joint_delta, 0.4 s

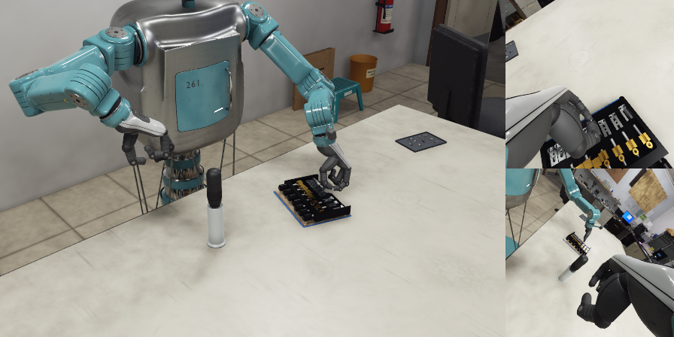R joints 84 70 -55 80 113 -89 -58, 495 -406 268, 1 0 -100, 34 94 0, 7, tips 18 31 107, 18 63 108, 6 44 74. L joints 59 18 -57 83 33 -94 128, 579 100 39, 14 -50 -86, -29 -85 44, 0, tips 18 -38 106, 19 -55 107, 6 -45 63. Torso joints 259. Base. Camera 1410 -925 823, -66 58 -48, 66 75 0

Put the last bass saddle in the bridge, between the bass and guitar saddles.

R500500500500500500500499t500500500i500500501m500500500 L493494496486492514499500t500495498i501505497m500500500 B500500500
